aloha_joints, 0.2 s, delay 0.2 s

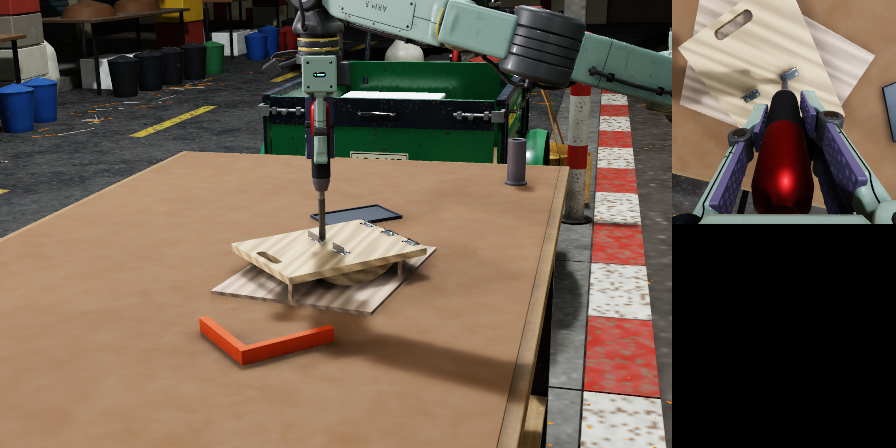R joints -53 104 83 74 79 101 -41, 802 153 191, 0 1 -100, 31 -95 -1, 29. Torso joints 610. Base. Camera 386 1511 483, 27 -92 -28, -96 -27 -2
[-0.921, 1.820, 1.442, 1.286, 1.374, 1.763, -0.711, 0.24, 0.610, 0.000, 0.000, 0.000]

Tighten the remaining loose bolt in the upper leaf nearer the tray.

[-0.923, 1.816, 1.443, 1.289, 1.376, 1.758, -0.711, 0.12, 0.610, 0.000, 0.000, 0.000]
